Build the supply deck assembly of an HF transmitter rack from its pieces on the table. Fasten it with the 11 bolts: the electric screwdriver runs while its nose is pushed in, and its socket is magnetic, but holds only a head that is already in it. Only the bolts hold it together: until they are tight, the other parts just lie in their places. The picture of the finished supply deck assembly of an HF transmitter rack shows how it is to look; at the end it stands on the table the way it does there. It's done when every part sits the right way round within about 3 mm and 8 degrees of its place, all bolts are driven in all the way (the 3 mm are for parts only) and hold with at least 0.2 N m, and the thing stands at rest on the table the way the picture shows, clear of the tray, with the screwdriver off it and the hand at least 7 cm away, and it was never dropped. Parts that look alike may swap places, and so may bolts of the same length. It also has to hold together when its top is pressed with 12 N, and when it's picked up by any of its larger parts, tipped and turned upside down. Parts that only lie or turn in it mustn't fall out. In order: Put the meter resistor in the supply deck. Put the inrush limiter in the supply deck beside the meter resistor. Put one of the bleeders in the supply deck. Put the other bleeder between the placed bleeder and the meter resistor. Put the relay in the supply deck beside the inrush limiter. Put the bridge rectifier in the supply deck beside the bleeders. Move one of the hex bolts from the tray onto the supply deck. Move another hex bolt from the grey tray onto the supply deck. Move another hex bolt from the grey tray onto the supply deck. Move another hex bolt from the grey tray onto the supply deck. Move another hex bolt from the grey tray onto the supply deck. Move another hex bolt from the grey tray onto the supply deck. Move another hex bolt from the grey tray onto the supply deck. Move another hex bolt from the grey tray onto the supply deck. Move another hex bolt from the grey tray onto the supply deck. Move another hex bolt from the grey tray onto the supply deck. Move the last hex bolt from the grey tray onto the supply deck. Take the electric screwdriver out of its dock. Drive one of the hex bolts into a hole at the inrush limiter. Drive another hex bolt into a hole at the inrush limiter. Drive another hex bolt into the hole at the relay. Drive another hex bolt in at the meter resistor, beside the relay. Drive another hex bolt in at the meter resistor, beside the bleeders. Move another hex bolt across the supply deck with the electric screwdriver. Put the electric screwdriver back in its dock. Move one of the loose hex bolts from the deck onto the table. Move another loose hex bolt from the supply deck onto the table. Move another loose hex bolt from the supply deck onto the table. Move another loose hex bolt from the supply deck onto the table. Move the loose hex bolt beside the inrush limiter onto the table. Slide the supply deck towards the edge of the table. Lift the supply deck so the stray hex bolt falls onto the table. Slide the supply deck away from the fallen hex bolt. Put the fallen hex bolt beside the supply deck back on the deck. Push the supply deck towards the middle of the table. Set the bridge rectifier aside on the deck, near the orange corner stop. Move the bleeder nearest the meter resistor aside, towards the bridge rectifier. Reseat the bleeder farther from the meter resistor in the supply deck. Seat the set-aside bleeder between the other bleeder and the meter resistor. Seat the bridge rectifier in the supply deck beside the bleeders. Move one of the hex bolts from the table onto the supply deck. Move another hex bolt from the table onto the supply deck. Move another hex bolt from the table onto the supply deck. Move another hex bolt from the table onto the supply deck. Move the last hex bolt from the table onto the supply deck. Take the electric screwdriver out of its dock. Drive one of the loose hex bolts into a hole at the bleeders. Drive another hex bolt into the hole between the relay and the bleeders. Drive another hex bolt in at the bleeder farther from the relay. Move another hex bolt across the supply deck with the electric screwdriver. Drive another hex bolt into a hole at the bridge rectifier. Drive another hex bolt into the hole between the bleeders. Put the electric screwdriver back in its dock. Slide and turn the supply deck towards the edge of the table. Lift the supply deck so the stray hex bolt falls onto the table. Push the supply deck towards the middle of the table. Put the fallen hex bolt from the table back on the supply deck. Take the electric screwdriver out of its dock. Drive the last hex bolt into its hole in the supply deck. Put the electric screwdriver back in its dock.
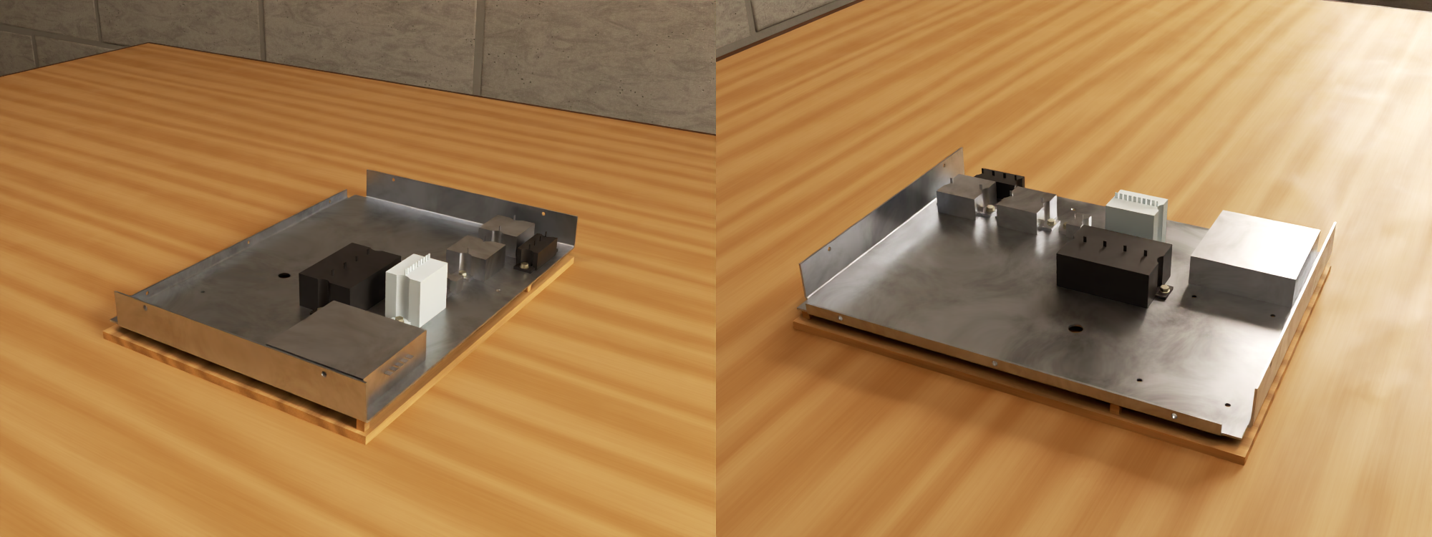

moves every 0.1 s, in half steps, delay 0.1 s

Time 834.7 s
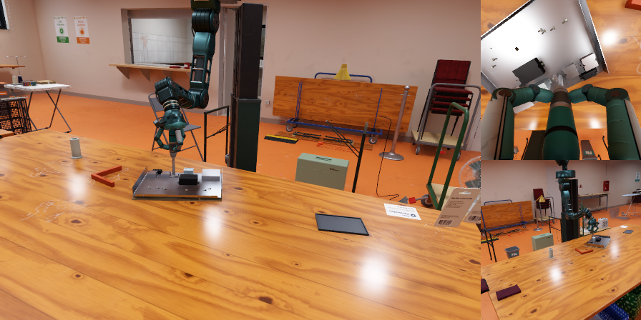C520 R441594527498600498443500582024t500479636i518511636m484509635e454554602

Ri482485484m515486486
R504498499i482485484m515486486
Ri483485484m515486486
R503496503i483485484m515486486
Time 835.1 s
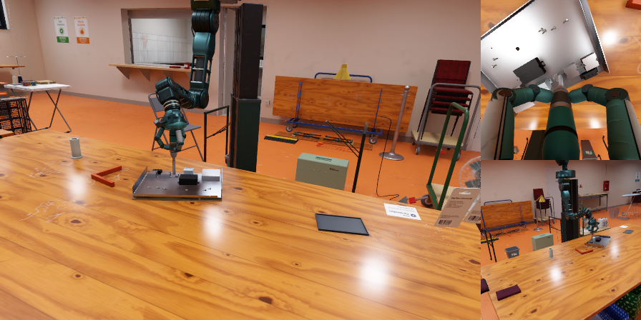C520 R441594526498600498443500582024t500479636i518511636m484509635e454554602

Ri483485484m515486486
R502498499i483485485m515486486
R502498496i483485485m515486486
R503498500i483485485m515486486
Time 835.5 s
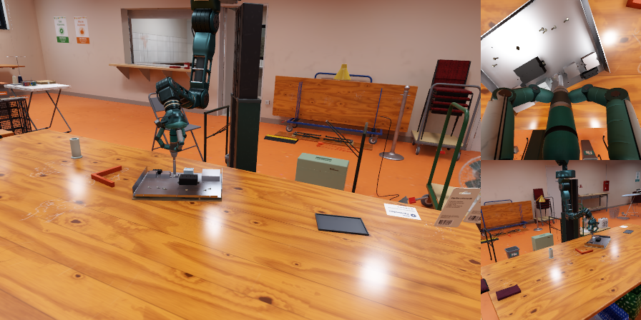C520 R442594527498600498443500582024t500479636i518511636m484509635e454554602

R503500503i483485485m515486486
R502500499i483485485m515486486
R497500497i483485485m515486486
R494500499i483485485m515486486
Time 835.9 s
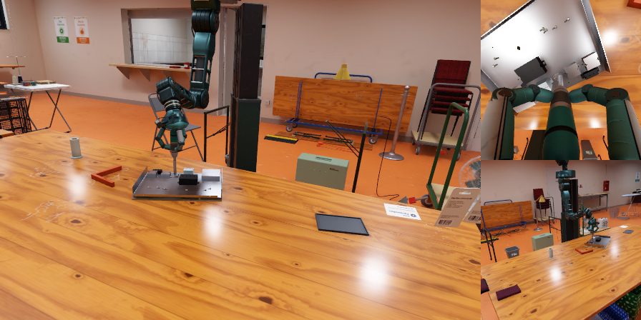C520 R442594526498600498443500582024t500479636i518511636m484509635e454554602

Ri483485484m515486486
R496502501i483485485m515486486
Ri483485485m515486486
R500500500i483485484m515486486
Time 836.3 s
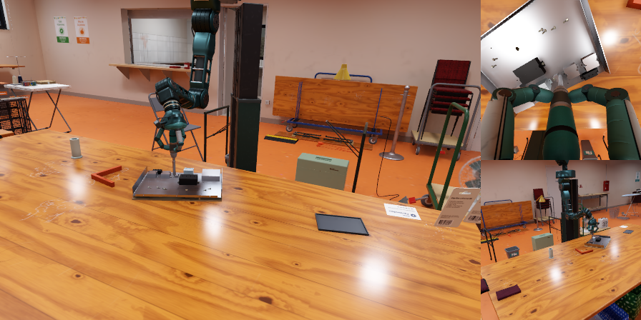C520 R441595526498600498443500582024t500479636i518511636m484509635e454554602

R501500502i483485484m515486486
Ri483485484m515486486
R501500502i483485484m515486486
Ri483485484m515486486
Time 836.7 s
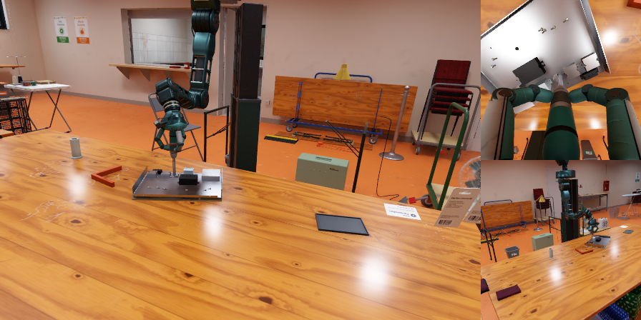C520 R441595527498600498443500582024t500479636i518511636m484509635e454554602

Ri483485484m515486486
Ri483485484m515486486
Ri483485484m515486486
Ri483485484m515486486
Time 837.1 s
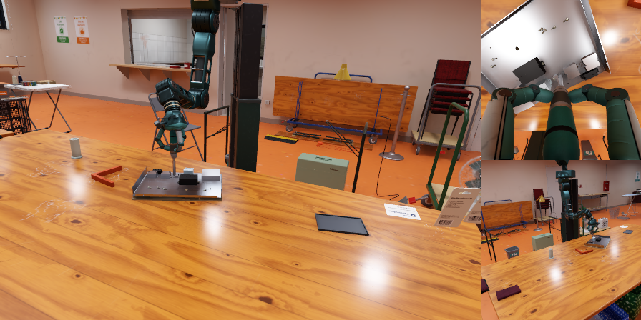C520 R441595527498600498443500582024t500479636i518511636m484509635e454555602

Ri483485484m515486486
Ri483485484m515486486
Ri483485484m515486486
Ri483485484m515486486
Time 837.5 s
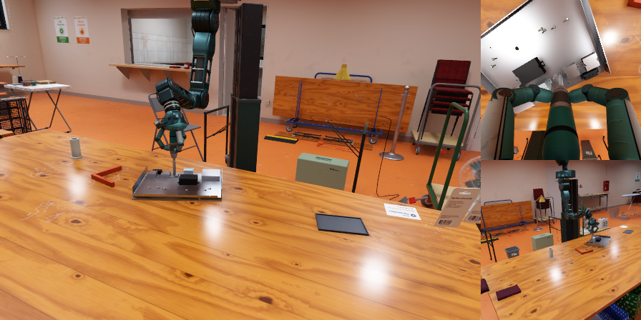C520 R441595527498600498443500582024t500479636i518511636m484509635e454555602

Ri483485484m515486486
Ri483485484m515486486
Ri483485484m515486486
Ri483485484m515486486
